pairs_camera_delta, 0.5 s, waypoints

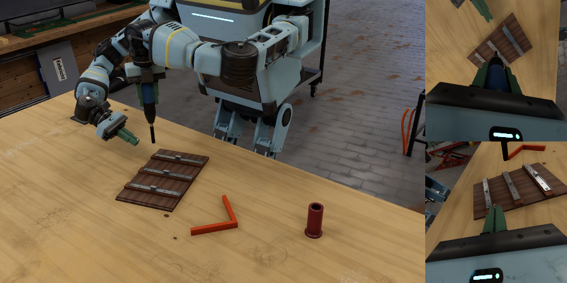R -265 -1 1537, 83 55 -10, -42 49 -76, 2. L -195 -124 1373, 3 87 50, 96 -17 22, 35. Base. Camera 836, -3 -87 -50

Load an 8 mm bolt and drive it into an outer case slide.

R: position x=+65 y=+35 z=-71 rotation rx=-6.5 ry=+5.0 rz=-9.1 grip=-2 | L: position x=+1 y=-1 z=-1 grip=-35
